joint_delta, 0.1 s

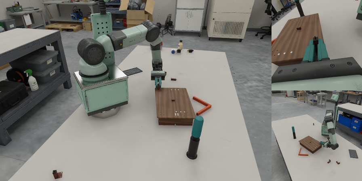R joints -92 77 18 83 -55 100 -7, 52 364 88, 82 -49 -29, -51 -86 0, 12. Camera 920 -245 697, -76 39 -52, 46 89 -2

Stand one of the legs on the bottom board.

R499501500497499501499495
